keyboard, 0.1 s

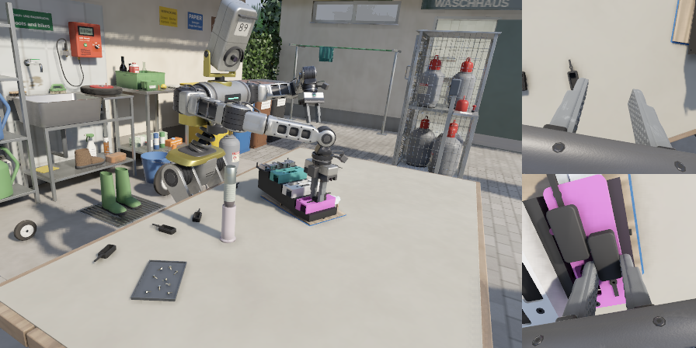R 221 448 1122, -1 100 0, 58 0 -81, 25. L 253 267 1585, 17 94 -29, -86 0 -50, 45. Base. Camera 526, 2 32 95, 100 -7 0

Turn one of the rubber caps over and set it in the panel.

R> z15
